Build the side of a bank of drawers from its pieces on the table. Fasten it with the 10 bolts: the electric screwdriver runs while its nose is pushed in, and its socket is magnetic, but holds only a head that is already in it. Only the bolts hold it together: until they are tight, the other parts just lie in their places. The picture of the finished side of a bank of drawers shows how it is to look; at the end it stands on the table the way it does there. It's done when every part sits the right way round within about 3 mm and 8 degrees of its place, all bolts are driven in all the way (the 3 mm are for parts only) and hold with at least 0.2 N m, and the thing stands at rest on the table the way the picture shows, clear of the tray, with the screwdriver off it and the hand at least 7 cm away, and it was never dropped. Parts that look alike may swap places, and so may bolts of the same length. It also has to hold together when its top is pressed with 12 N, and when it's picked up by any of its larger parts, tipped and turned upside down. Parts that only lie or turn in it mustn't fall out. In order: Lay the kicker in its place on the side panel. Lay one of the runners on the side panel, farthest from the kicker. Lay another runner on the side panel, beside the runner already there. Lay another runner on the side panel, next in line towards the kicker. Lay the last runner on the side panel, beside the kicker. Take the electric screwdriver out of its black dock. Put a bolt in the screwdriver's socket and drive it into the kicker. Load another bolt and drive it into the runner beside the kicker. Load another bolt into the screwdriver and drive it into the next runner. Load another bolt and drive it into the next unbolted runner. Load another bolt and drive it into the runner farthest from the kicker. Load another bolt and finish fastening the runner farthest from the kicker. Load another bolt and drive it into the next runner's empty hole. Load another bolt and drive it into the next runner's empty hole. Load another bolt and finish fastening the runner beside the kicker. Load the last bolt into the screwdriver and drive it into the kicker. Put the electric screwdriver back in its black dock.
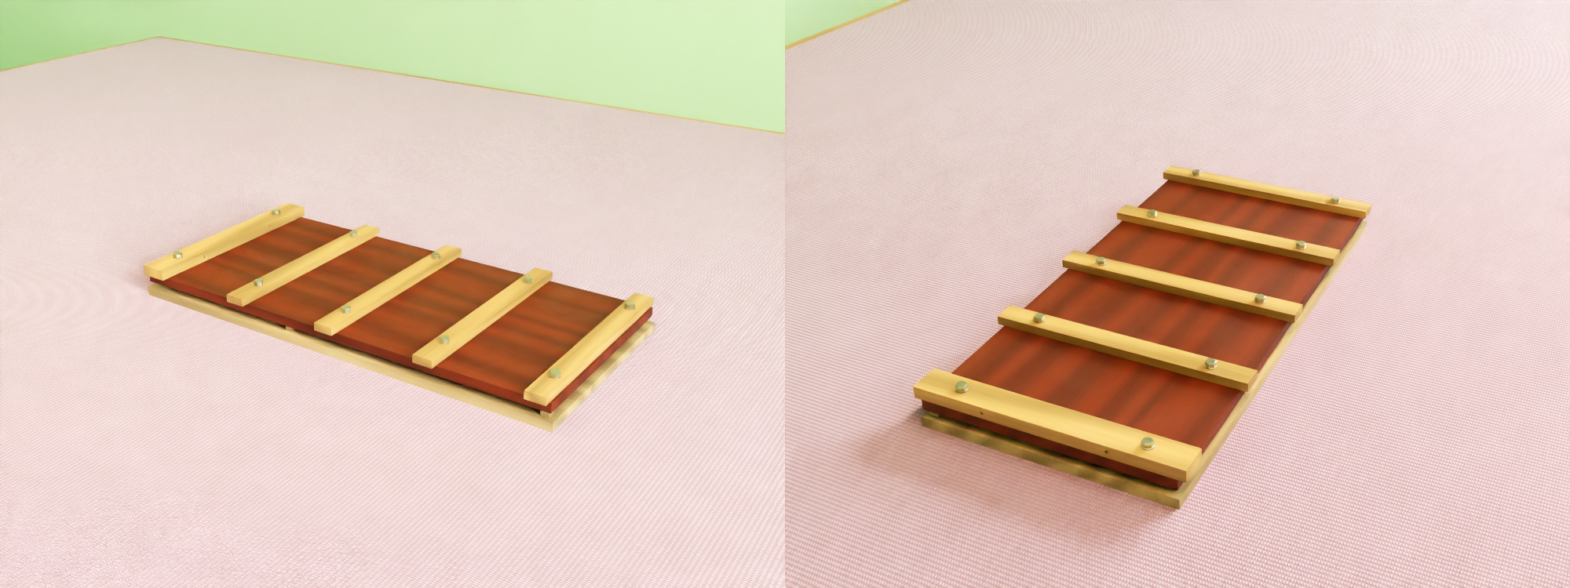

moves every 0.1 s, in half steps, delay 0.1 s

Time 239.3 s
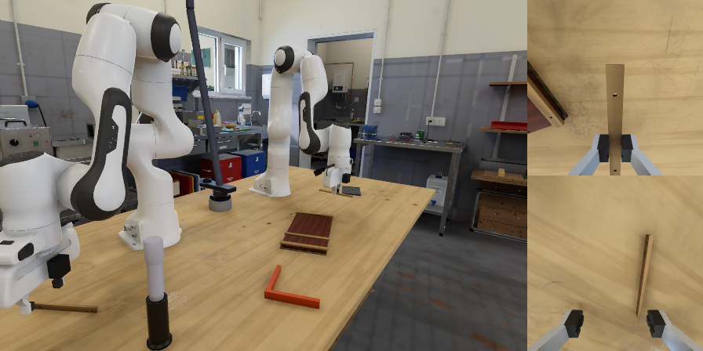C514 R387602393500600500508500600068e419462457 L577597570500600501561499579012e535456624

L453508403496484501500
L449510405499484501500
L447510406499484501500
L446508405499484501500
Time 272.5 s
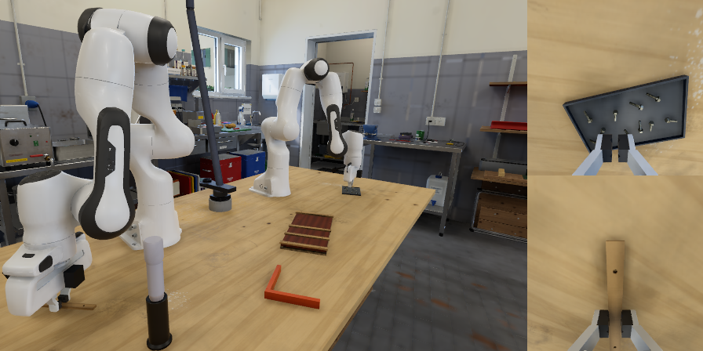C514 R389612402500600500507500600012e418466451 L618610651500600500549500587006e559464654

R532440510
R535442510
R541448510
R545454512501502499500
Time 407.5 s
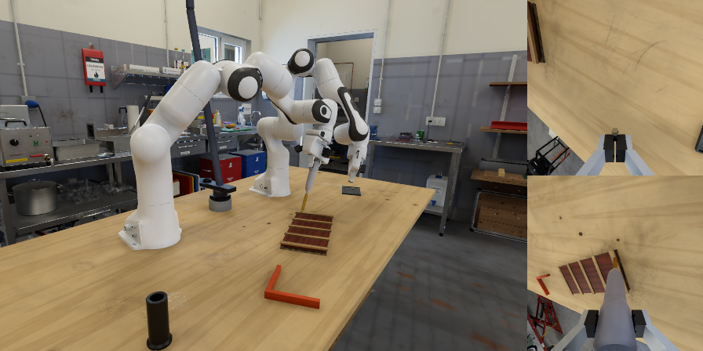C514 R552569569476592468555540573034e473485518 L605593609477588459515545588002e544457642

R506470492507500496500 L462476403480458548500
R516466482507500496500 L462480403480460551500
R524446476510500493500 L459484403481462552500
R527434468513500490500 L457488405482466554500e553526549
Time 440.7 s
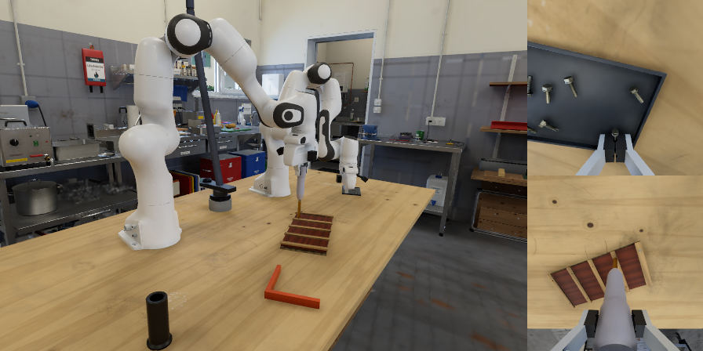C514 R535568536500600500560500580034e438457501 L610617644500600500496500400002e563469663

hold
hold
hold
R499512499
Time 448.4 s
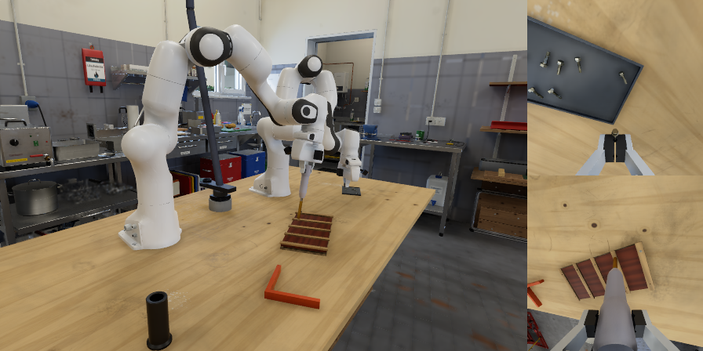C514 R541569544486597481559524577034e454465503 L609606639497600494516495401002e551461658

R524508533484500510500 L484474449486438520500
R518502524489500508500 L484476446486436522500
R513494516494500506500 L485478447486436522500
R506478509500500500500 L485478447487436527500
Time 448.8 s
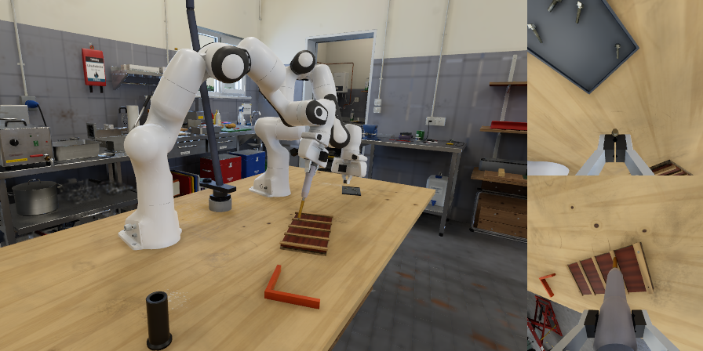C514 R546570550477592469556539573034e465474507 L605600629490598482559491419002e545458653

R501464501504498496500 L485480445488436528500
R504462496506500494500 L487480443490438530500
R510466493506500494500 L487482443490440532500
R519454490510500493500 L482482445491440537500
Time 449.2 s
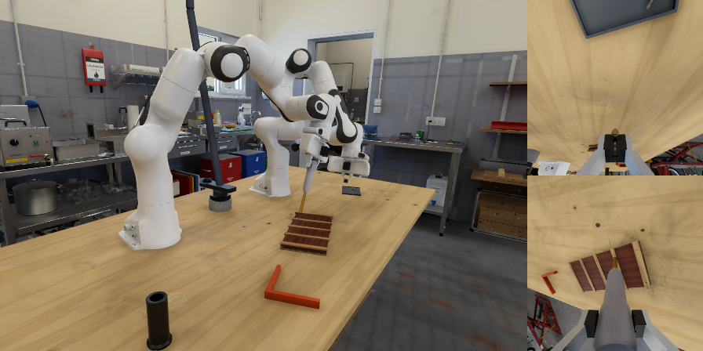C514 R547565551478593471556536574034e463472507 L602596618483593468590502457002e542457651

R528434489513500490500 L481482446492440538500
R541422479516500487500 L481482446495442538500
R550420477520500486500 L481482446495444541500
R565428470521502485500 L481484446495448544500e504500490
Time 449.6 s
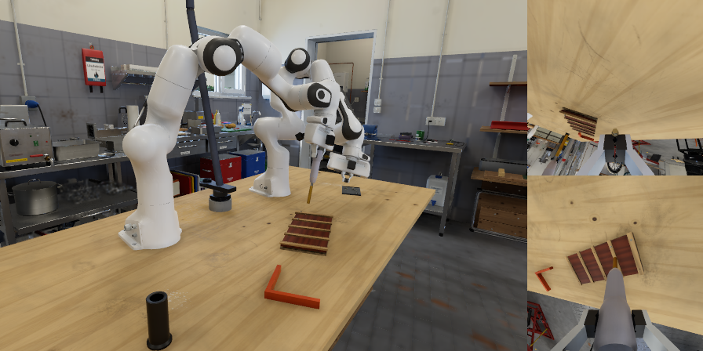C514 R552552548485597479558526577034e459468504 L598593606476585454596527499002e542457651

R573438468519500485500 L479486445497448545500
R571452467517500486500 L479488445499450548500
R564458471516500487500 L481488446501450550500
R546472478510500490500 L482490445499454551500
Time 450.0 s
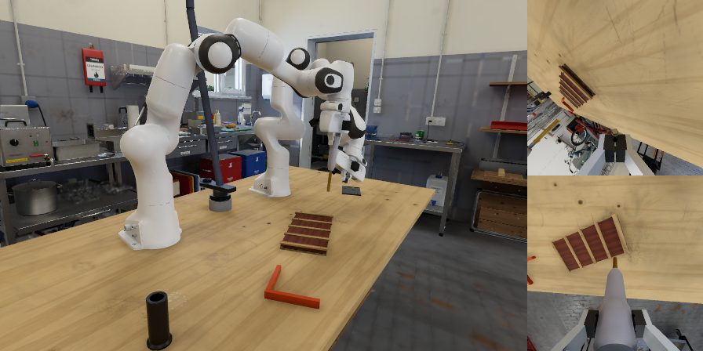C514 R567539541496600494560507580034e459468500 L593590594469575442574557534002e543457649

R527482488507500493500 L481492443501456552500
R511490497 L479492445502458554500
L481492446504458555500
L484494443504460558500
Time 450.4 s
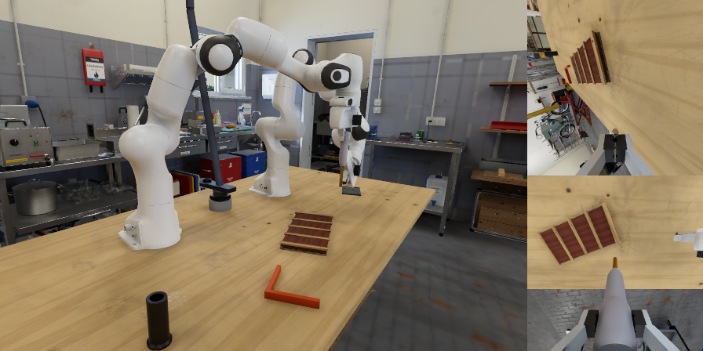C514 R574535538501600500560500580034e461469498 L589587582463563431531578554002e548459651

L484496440505464559500
L482496442505466559500
L482498445506468561500
L482498445508470562500
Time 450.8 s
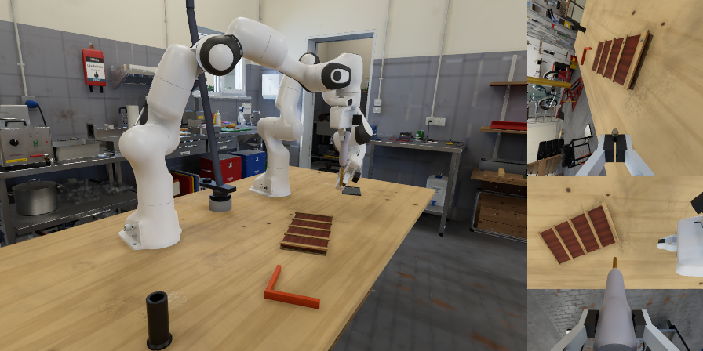C514 R574535538501600500560500580034e461469498 L585586569459548422479578559002e558464655

L481500446508474562500e552538513
L481500446509476564500
L482500445508478565500
L481502443508482562500
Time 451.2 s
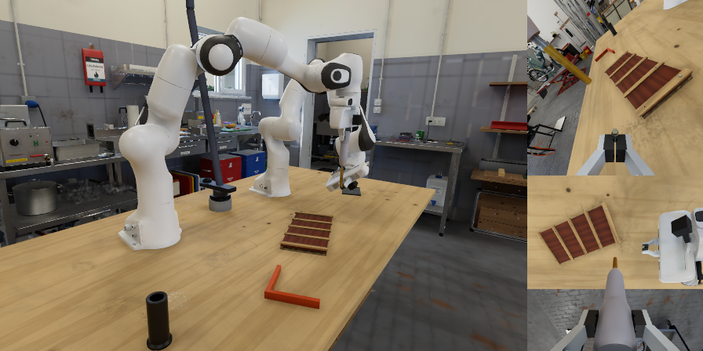C514 R574535538501600500560500580034e461469498 L581586557456533416435552555002e569472657

L481506446508484557500
L479504450506488550500
L481500455505490540500
L484498460504494527500
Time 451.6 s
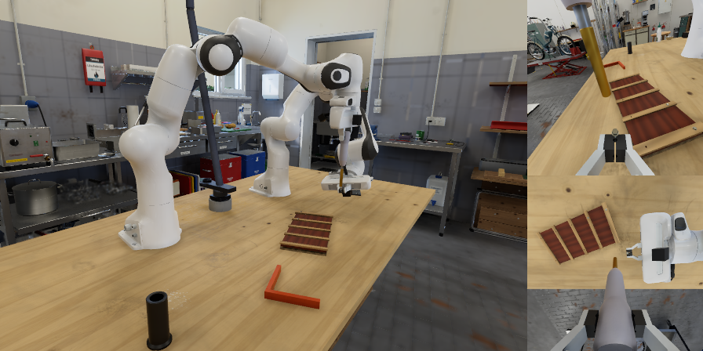C514 R574535538501600500560500580034e461469498 L577587546455519413413515548002e579481655

L486498466503496517500
L492500477500498508500
L495500486
L497500494500500500500
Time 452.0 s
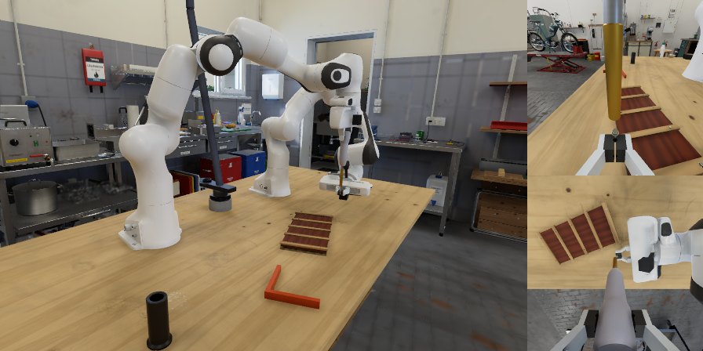C514 R574535538501600500560500580034e461469498 L574587539455514412411500545002e584486652

L499498499
hold
hold
hold
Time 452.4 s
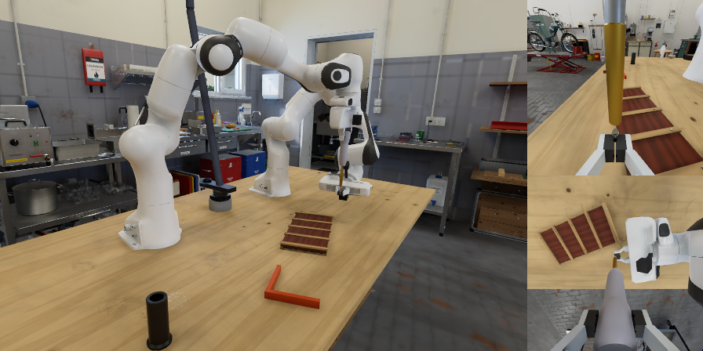C514 R574535538501600500560500580034e461469498 L574587538455514412411500545002e584486652

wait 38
R500500500
R500504500
R501510501
R501514501
R501514501
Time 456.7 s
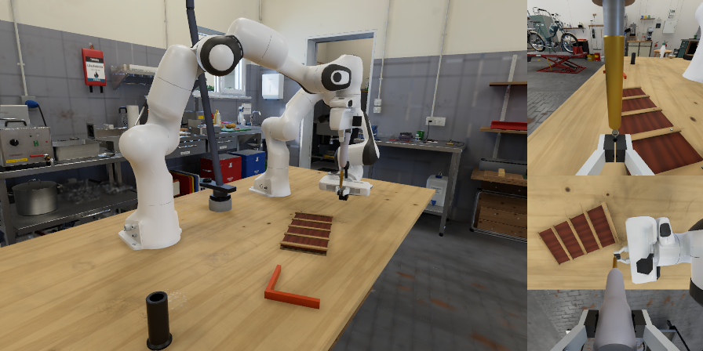C514 R574536538501600500560500580034e461469498 L574587538455514412411500545002e584486652

R499510501
R499506501500492500500
R500502500500462500500
R501500499500432500500
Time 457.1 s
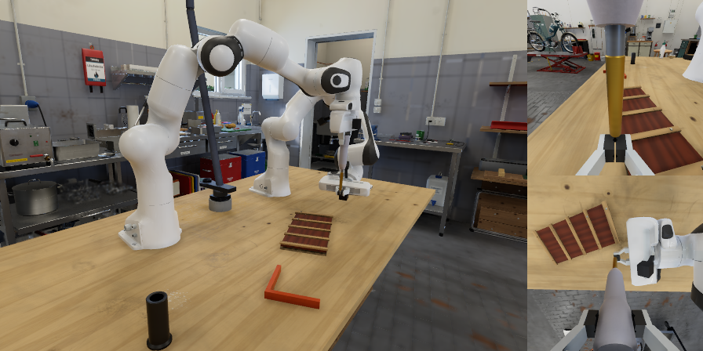C514 R574538539501600500555500583034e461469498 L574587538455514412411500545002e584486652

R501500499500420500500
R500500500500418500500
R500500500500418500500
R500500500500418500500
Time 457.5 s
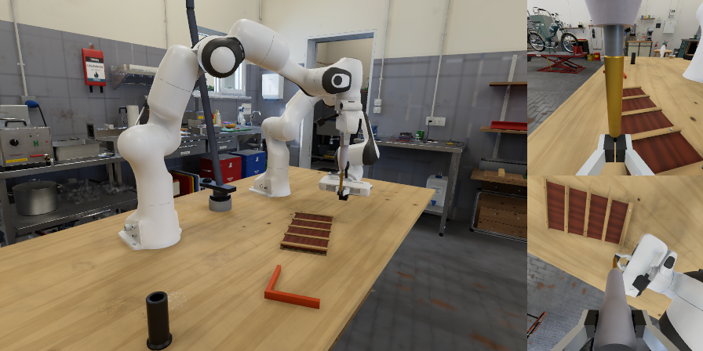C514 R574538538501600500497500600034e462470497 L574587538455514412411500545002e584486652

R500500500500418500500
R500500500500434500500
R500500500500494500500
R500502500500556500500
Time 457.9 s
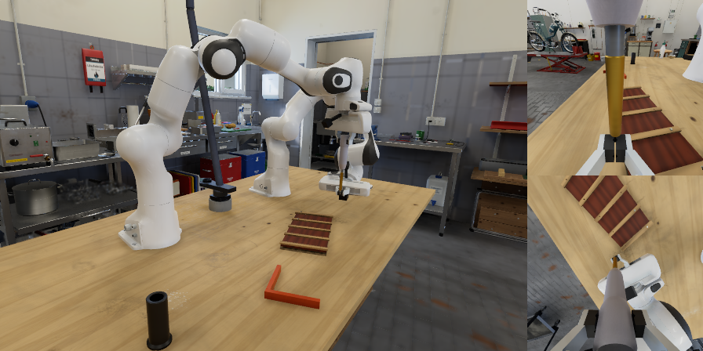C514 R574538538500600500449500586034e463471495 L574587538455514412411500545002e584486652

R500502500500582500500
R500502500500582500500
R500500500500582500500
R499500501500582500500
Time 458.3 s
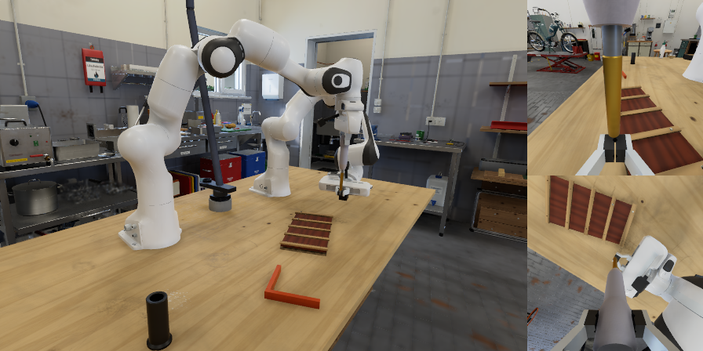C514 R574538538501600500506500600034e462470497 L574587538455514412411500545002e584486652

R499500501500582500500
R499502501500574500500
R500502500500544500500
R500502500
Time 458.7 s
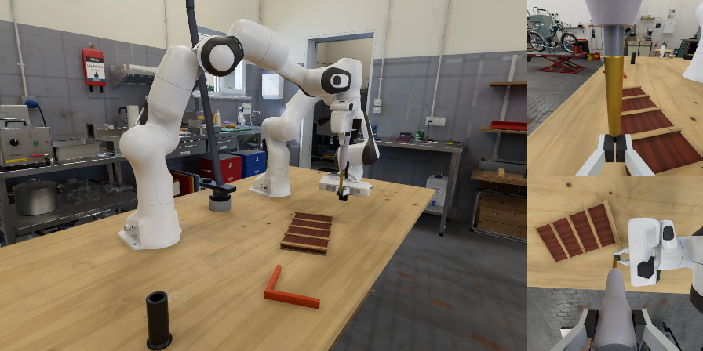C514 R574538539501600499559500581034e461470499 L574587538455514412411500545002e584486652

hold
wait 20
R500498500
R500492500
R500484500
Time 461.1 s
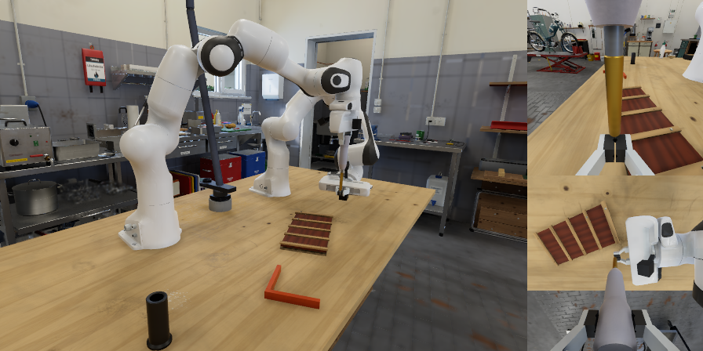C514 R574538538501600499560500580034e461470499 L574587538455514412411501545002e584486652

R501478499
R501480499
R503488500
hold
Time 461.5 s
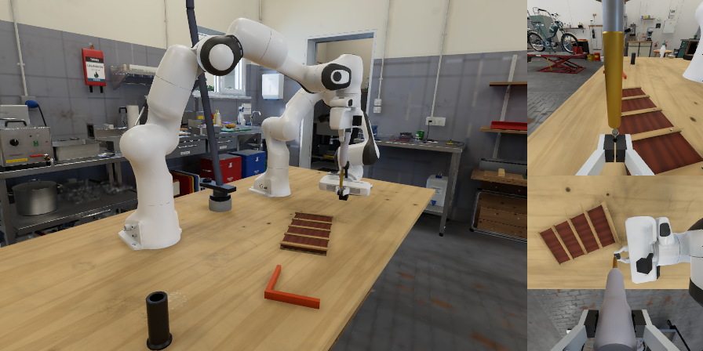C514 R574535538501600499560500580034e461469499 L574587538455514412411501545002e584486652

R500496500
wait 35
R500502500
R499508501
R499514501
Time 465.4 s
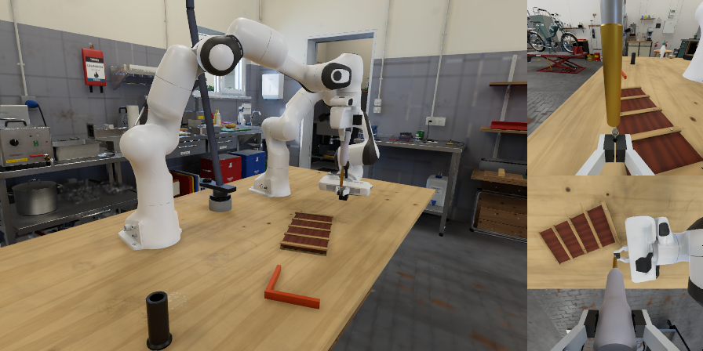C514 R574535538501600500560500580034e461469499 L574587538455514412411500545002e584486652

R499514501
R500510500
R500506500
R500504500500476500500
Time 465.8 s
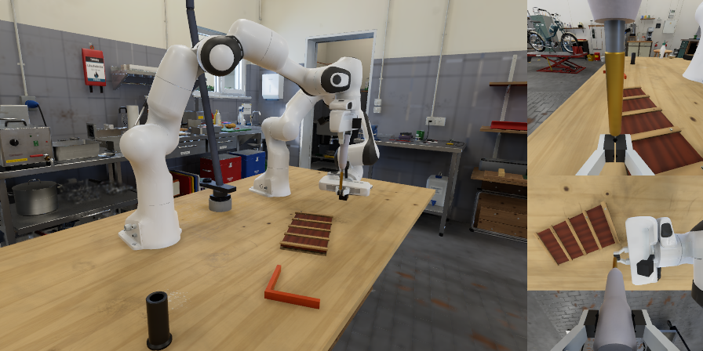C514 R574538539501600500560500580034e461469499 L574587538455514412411500545002e584486652

R500500500500442500500
R500500500500422500500e506504483
R500500500500418500500
R500500500501418501500
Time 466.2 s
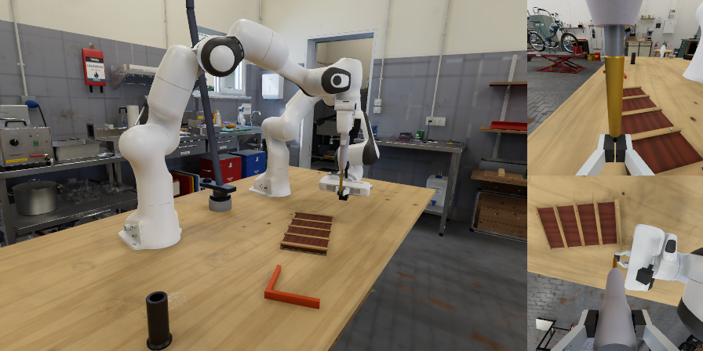C514 R574538539501600500535500594034e462470497 L574587538455514412411500545002e584486652

R500500500500418500500
R500500500500418500500
R499500501500420500500
R500500500500468500500
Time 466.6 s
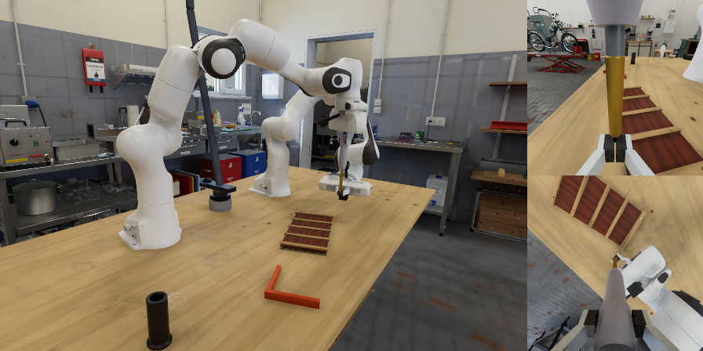C514 R574538539501600500466500594034e463470495 L574587538455514412411500545002e584486652

R500502500500534500500
R500502500500574500500
R500502500500582500500
R499502501500582500500
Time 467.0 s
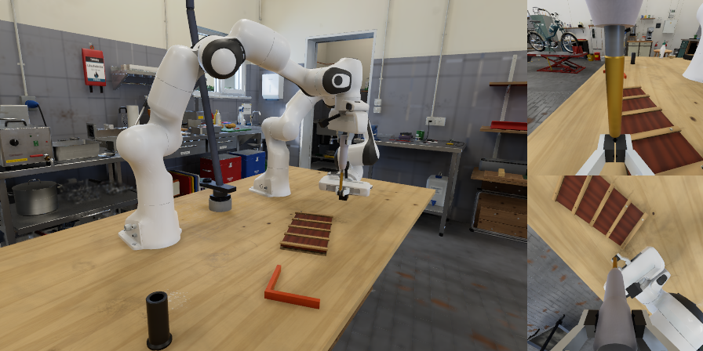C514 R574538539501600500476500597034e462470495 L574587538455514412411500545002e584486652

R500502500500582500500
R500502500500582500500
R499502499501582501500
R499502499501558499500
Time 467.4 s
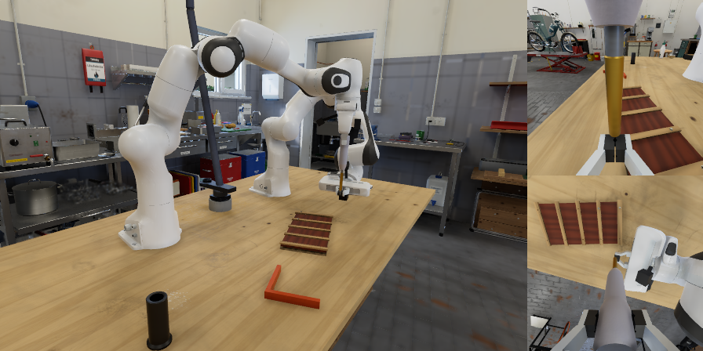C514 R574539539501600499538500593034e462470498 L574587538455514412411500545001e584486652

R500502500500524500500
hold
hold
hold
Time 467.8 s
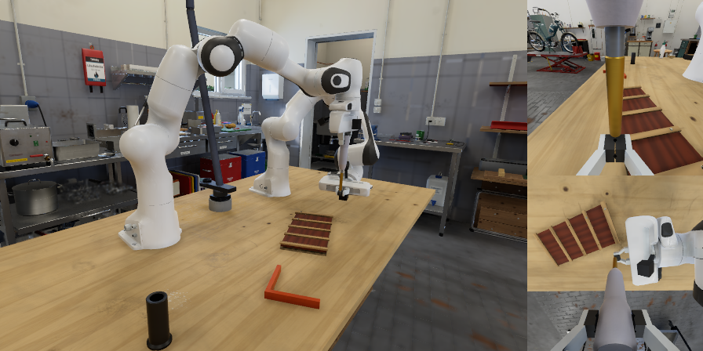C514 R574539539501600499561500579034e461470499 L574587538455514412411500545001e584486652

hold
hold
hold
hold
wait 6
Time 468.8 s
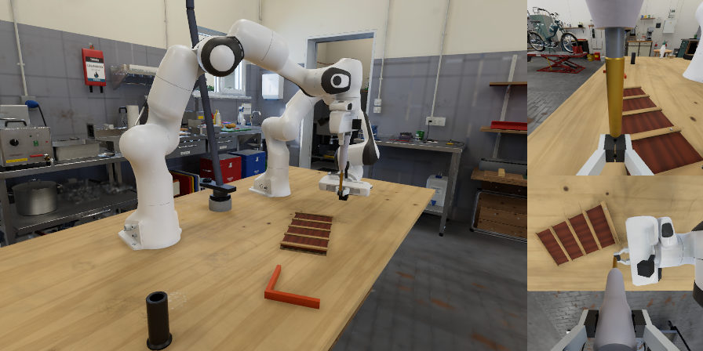C514 R574539539501600499560500580034e461470499 L574587538455514412411500545001e584486652

hold
hold
hold
hold
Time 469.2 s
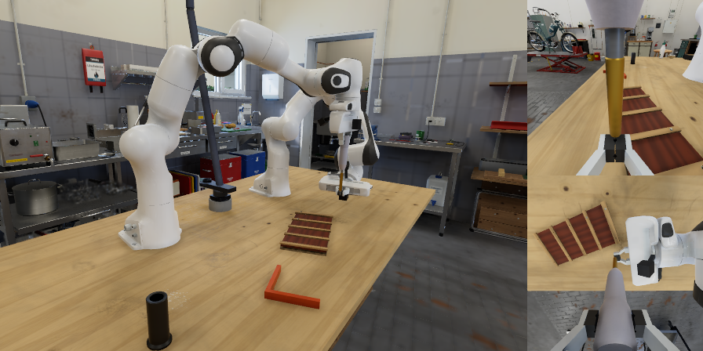C514 R574539539501600499560500580034e461470499 L574587538455514412411500545001e584486652

hold
hold
R500496500
R500492500
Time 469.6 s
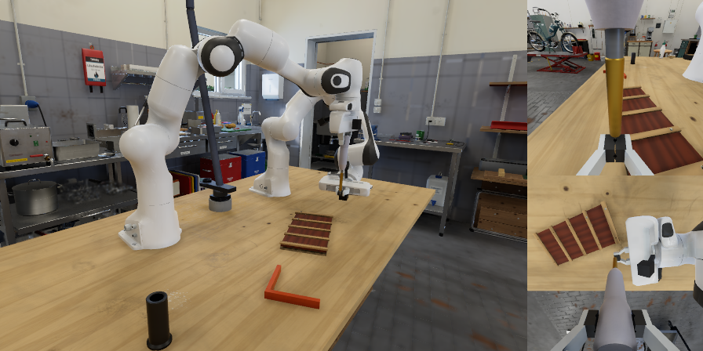C514 R574539539501600499560500580034e461470499 L574587538455514412411500545001e584486652

R500484500
R500478500
R500480500 L500500500
R500486500
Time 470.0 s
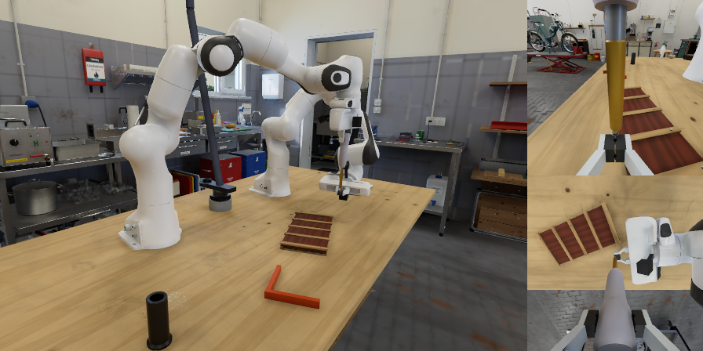C514 R574536538500600500560500580034e461469499 L574587538455514412411501545001e584486652

hold
hold
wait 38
R500502500
R500506500
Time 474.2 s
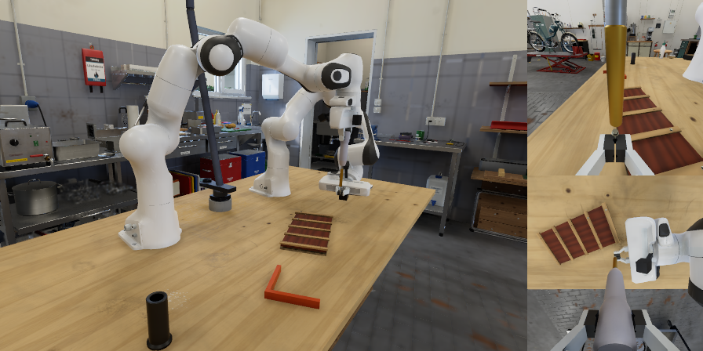C514 R574535538500600500560500580034e461469499 L574587538455514412411500545002e584486652

R500512500
R500516500
R500514500
R500508500
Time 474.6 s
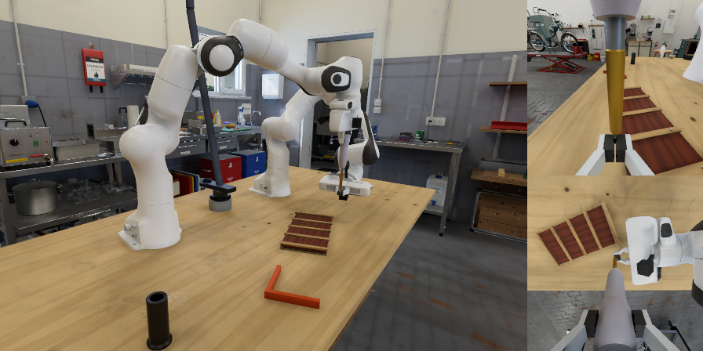C514 R574538538500600500560500580034e461469499 L574587538455514412411500545002e584486652

R501502499500478500500
R501500499500444500500
R500500500500422500500
R500500500500418500500
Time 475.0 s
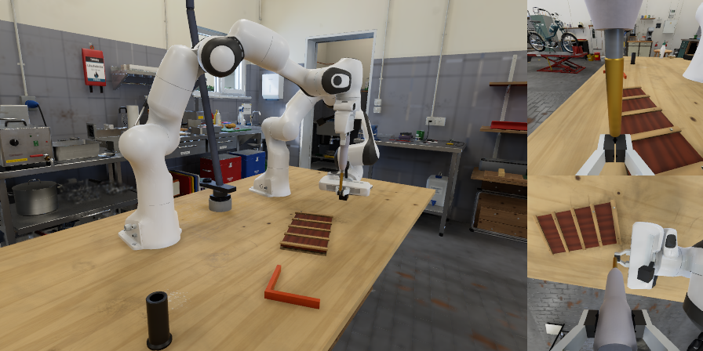C514 R574539538500600500543500590034e462470498 L574587538455514412411500545002e584486652

R500500500500418500500
R500498500501418499500
R499498501501418499500
R500498503500420500500
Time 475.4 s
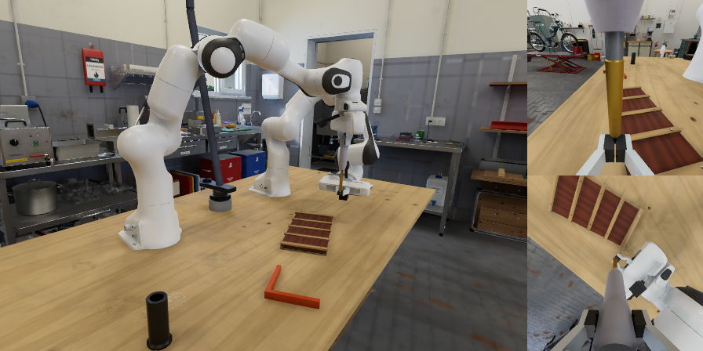C514 R574539538501600500474500597034e462470496 L574587538455514412411500545001e584486652

R501498501500462500500
R501498499503530500500
R501500499503572500500
R500498503500582500500
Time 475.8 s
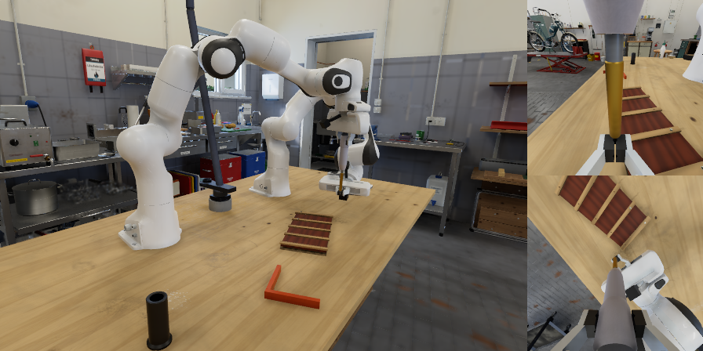C514 R574539538500600501467500594034e462470495 L574587538455514412411500545002e584486652

R500498503500582500500
R500498500501582499500
R500498500501582499500
R500498500500582500500
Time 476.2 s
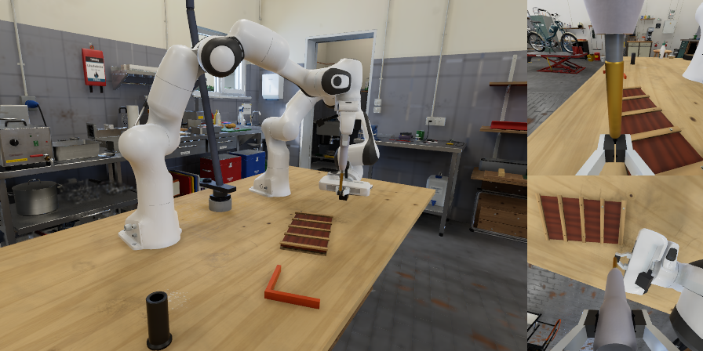C514 R574539538501600500529500596034e462470498 L574587538455514412411500545002e584486652

R500498500500560500500
R500500497
hold
hold
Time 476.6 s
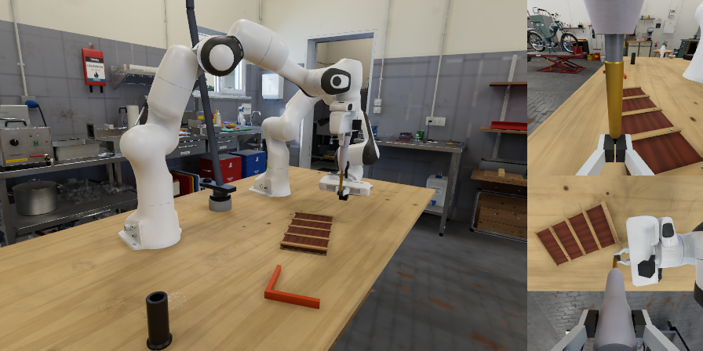C514 R574539538501600500560500580034e461469499 L574587538455514412411500545002e584486652

R500500500500500500500
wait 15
L500498500500500500514
L500500500500500500512
hold
hold
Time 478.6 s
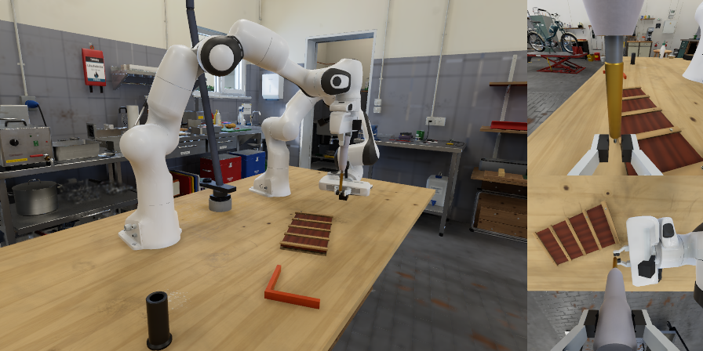C514 R574539538500600500560500580034e461469499 L574587538455514412411500545014e584486652

hold
hold
R500496500500502500500
hold
hold
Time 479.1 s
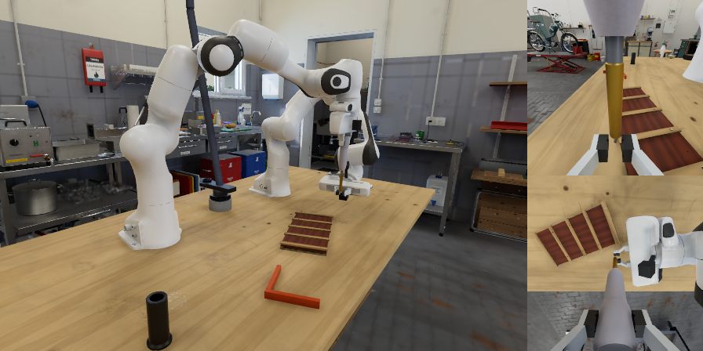C514 R574539538500600500560500580034e461470499 L574587538455514412411500545014e584486652

hold
hold
hold
hold
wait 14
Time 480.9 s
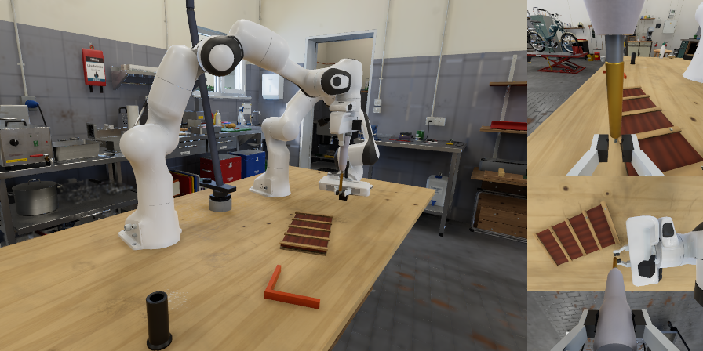C514 R574539538500600500560500580034e461469499 L574587538455514412411500545014e584486652

hold
hold
hold
hold
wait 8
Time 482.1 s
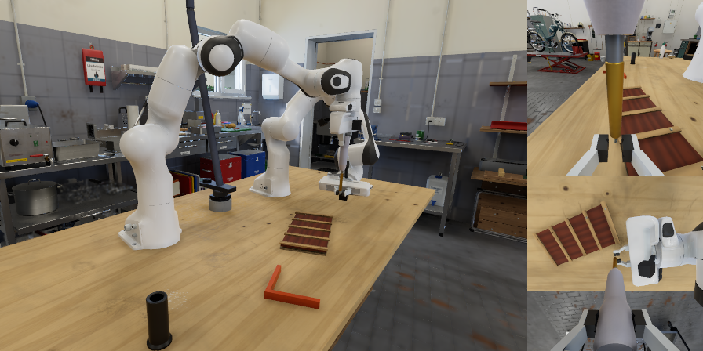C514 R574539538500600500560500580034e461469499 L574587538455514412411500545014e584486652

hold
hold
hold
hold
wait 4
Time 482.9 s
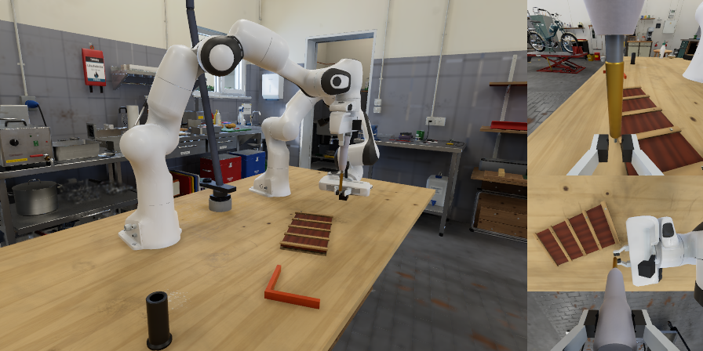C514 R574539538500600500560500580034e461469499 L574587538455514412411500545014e584486652

hold
hold
hold
hold
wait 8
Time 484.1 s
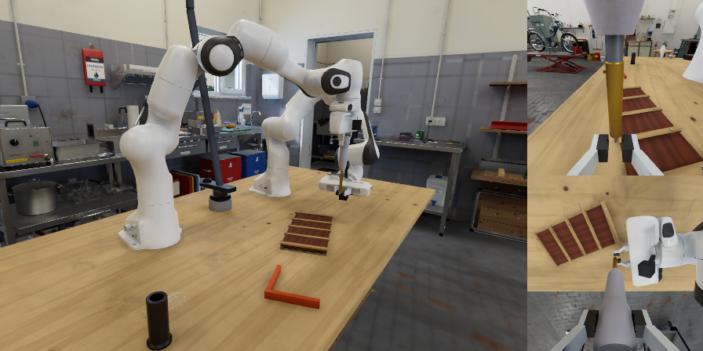C514 R574539538500600500560500580034e461469499 L574587538455514412411500545014e584486652

hold
hold
hold
hold
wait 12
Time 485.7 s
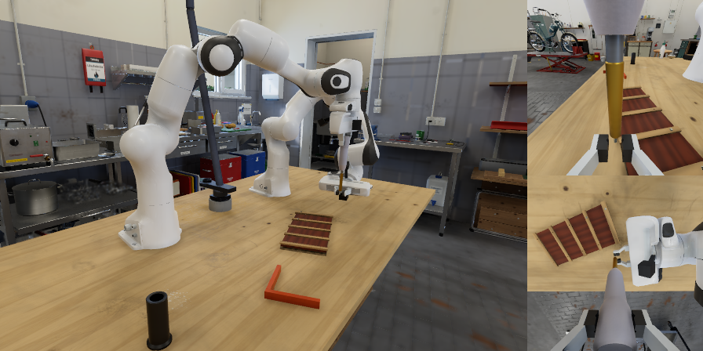C514 R574539538500600500560500580034e461469499 L574587538455514412411500545014e584486652

hold
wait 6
L501500501
R500498497 L504498507e498502510
R493500493 L507498516500500497500
